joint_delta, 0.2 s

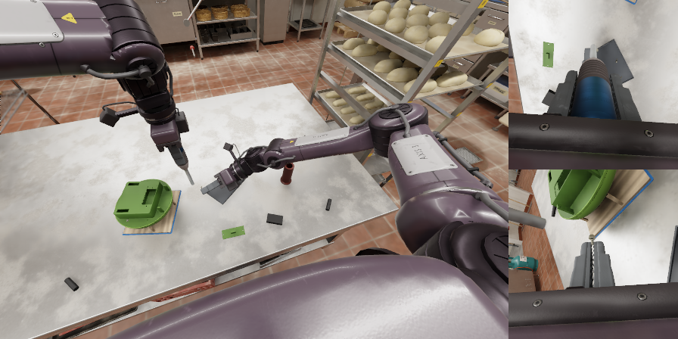R joints 78 38 -116 90 -4 28 -64, 492 31 119, 0 89 -45, 58 -37 -73, 2. L joints 128 15 -118 93 -71 35 75, 496 59 309, 0 1 -100, 100 1 0, 34. Torso joints 735. Base. Head -18 53. Camera 127 -24 677, 57 -19 -80, -31 -95 0

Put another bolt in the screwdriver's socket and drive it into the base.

R491501470503592523300499 L501500500500499501500466 B500500500
